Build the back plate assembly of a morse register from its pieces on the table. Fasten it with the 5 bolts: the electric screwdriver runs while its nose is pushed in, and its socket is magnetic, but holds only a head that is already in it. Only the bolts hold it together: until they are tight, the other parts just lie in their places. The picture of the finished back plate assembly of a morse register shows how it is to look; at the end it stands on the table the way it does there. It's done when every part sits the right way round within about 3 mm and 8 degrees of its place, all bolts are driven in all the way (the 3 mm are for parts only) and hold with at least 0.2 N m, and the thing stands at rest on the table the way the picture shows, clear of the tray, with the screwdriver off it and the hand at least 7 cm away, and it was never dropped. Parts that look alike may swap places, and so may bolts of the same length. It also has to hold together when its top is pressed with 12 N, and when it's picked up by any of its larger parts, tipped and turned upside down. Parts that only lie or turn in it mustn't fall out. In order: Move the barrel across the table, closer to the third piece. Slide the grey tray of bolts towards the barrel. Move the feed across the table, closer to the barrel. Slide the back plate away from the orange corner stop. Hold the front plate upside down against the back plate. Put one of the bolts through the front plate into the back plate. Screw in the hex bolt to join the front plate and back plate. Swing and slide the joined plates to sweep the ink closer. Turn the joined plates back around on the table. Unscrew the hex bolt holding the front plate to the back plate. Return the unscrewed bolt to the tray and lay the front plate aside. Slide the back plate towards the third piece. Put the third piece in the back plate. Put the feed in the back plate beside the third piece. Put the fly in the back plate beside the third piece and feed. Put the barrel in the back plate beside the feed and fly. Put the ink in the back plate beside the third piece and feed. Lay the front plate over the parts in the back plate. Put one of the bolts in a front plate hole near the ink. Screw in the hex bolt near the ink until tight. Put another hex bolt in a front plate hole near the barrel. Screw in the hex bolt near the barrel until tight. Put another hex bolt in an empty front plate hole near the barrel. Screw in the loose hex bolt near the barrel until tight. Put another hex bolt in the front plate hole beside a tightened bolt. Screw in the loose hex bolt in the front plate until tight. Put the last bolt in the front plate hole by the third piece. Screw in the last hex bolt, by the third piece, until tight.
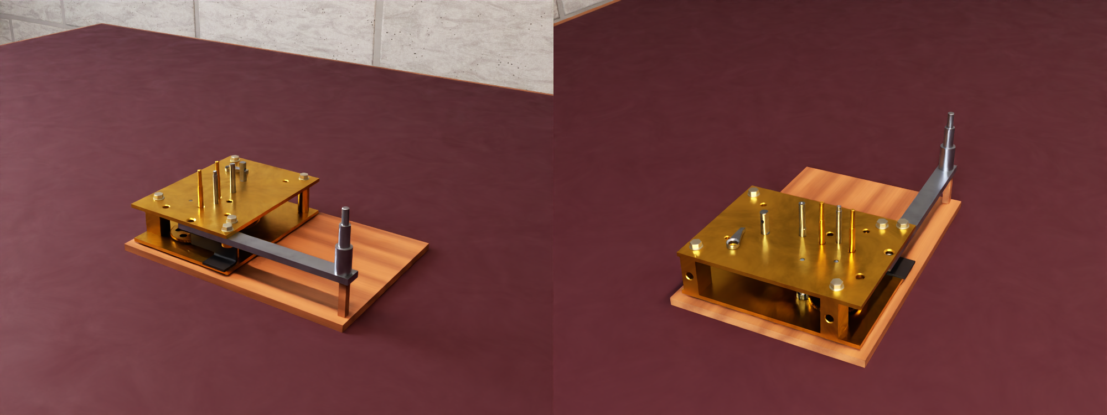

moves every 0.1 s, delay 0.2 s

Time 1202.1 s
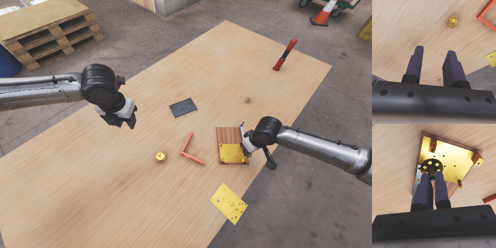C560 R565652306499600499410499456008e623579255 L446607313500600501599500487034e373547279 E508560

R496515506498500501500
R498514502
R499514500
R501515499
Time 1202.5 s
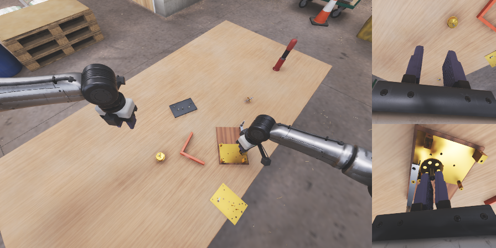C560 R563657309496600495410494456008e619583258 L446607313500600501599500487034e373547279 E508560

R501515499
R501513500
R501511499e499502501
R502508499
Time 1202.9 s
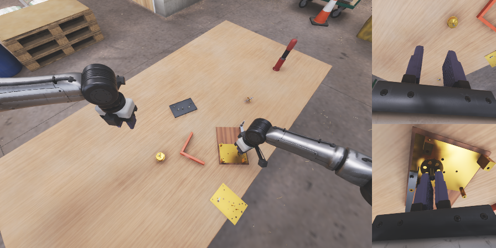C560 R563664309496600495411494456008e618586258 L446607313500600501599500487034e373547279 E508560

R502504499
R501502499
hold
hold
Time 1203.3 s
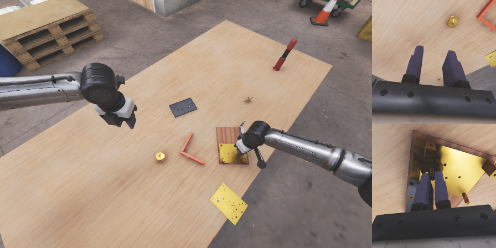C560 R564667309496600495410494456008e618587258 L446607313500600501599500487034e373547279 E508560

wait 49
R500501501
R499501501
hold
hold
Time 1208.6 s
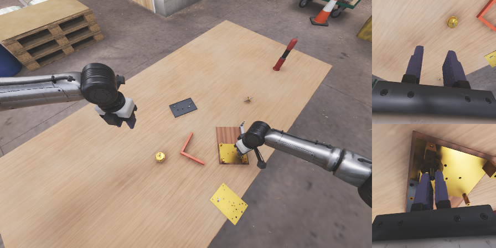C560 R564667309496600495410494456008e618587258 L446607313500600501599500487034e373547279 E508560

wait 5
R500501500 L500501500
R500504500 L500503500
R500505500 L500505500
R500504500 L500504500
hold
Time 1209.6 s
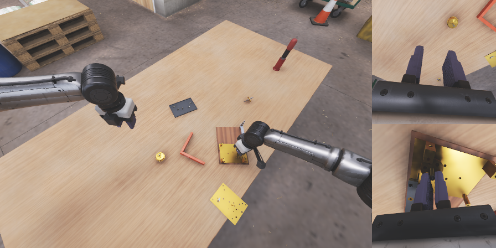C560 R564668309496600495410494456008e617587258 L446607313500600501599500487034e373547279 E508560

hold
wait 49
R500500500500500501514
R500500500500500501506
hold
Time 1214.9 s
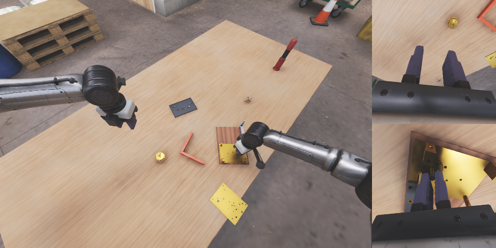C560 R564669309496600495410494456008e617588259 L446608313500600501599500487034e373548279 E508560

hold
hold
hold
hold
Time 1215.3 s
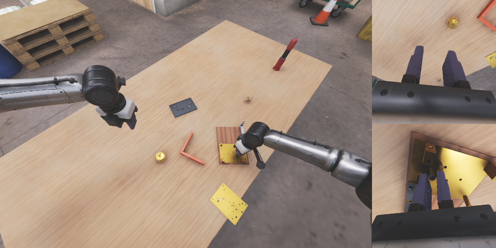C560 R564669309495600495411494456014e617588258 L446608313500600501599500487034e373548279 E508560

R500497500
R500492500
R500485499
R500479497
R502474496
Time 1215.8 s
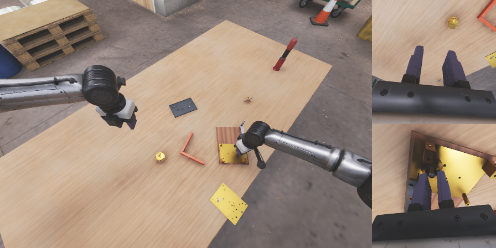C560 R564666309495600495411494456014e618587258 L446608313500600501599500487034e373548279 E508560

R504471495
R504473495
R503480496
R501489498
